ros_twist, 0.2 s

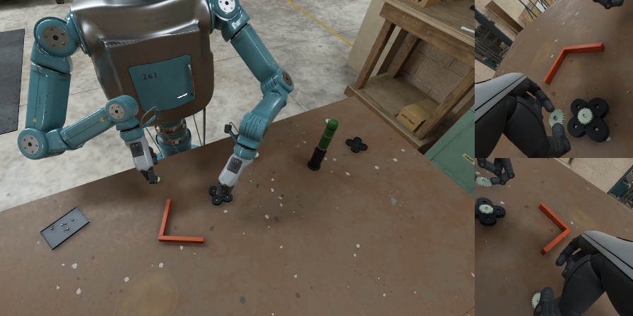R 376 -123 72, -6 19 -98, 96 -24 -11, 26, tips 16 19 106, 16 75 108, 6 44 74. L 526 66 60, 0 -1 -100, -57 82 -1, 12, tips 17 -28 107, 17 -65 108, 6 -45 64. Base. Camera 893 -102 744, -54 28 -79, 43 90 3

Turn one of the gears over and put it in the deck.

right_twist: {linear: {x: -0.057, y: -0.031, z: -0.063}, angular: {x: -0.54, y: -0.22, z: 0.25}}
right_gripper: {position: 0.025}
right_thumb: {thumb_x: 0.000, thumb_y: 0.000, thumb_z: 0.000}
right_index: {index_x: 0.000, index_y: 0.000, index_z: 0.000}
right_middle: {middle_x: 0.000, middle_y: 0.000, middle_z: 0.000}
left_twist: {linear: {x: 0.003, y: 0.001, z: -0.076}, angular: {x: 0.01, y: 0.00, z: -0.01}}
left_gripper: {position: 0.000}
left_thumb: {thumb_x: 0.000, thumb_y: 0.000, thumb_z: 0.000}
left_index: {index_x: 0.000, index_y: 0.000, index_z: 0.000}
left_middle: {middle_x: 0.000, middle_y: 0.000, middle_z: 0.000}
cmd_vel: {linear: {x: 0.000, y: 0.000}, angular: {z: 0.00}}
